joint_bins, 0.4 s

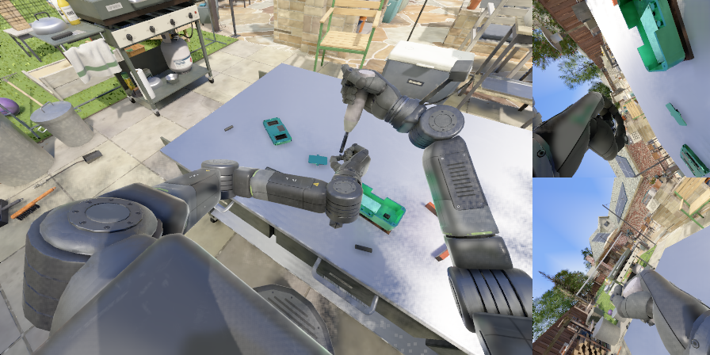R joints 59 2 -40 72 106 -41 33, 531 178 364, -46 88 11, 89 46 2, 0, tips 36 64 103, 20 35 75, 5 33 74, -9 28 71, -20 27 69. L joints 50 23 -71 112 -21 -93 -5, 530 113 158, 62 72 -29, -74 67 7, 0, tips 17 -40 106, 19 -53 108, 6 -43 71, -10 -41 64, -21 -39 58. Torso joints 270. Base. Head 35 50. Camera 85 45 591, 48 37 -80, 58 -82 -3

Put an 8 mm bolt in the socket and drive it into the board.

129 125 133 120 138 115 118 0 128 129 127 128 128 128 128 128 128 128 128 128 128 128 128 127 134 128 134 131 137 128 0 128 128 128 128 128 128 128 128 128 128 128 128 128 128 128 128 128 128 128 128 128
